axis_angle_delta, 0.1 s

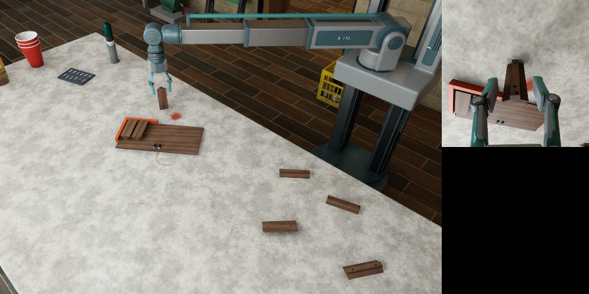R 734 -573 91, 7 11 -99, -87 50 -1, 52. Base. Camera 1471 478 936, -53 -51 -68, -69 72 0

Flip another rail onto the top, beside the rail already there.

position: 0.1 0.3 0.0; rotation: -0.87 0.50 0.00 12.5
base: 0.0 0.0 0.0
